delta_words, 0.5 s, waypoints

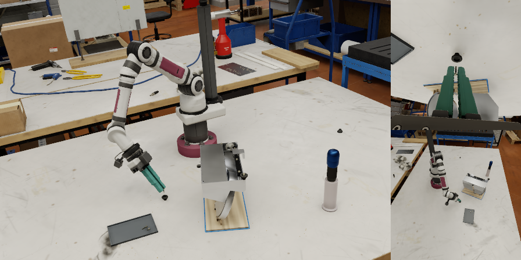R -197 766 1111, 52 83 -21, 39 -1 92, 6. Camera 818, -4 45 89, 99 10 0

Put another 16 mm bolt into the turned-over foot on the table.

R left 1 down 8 tipaway 0 close 6
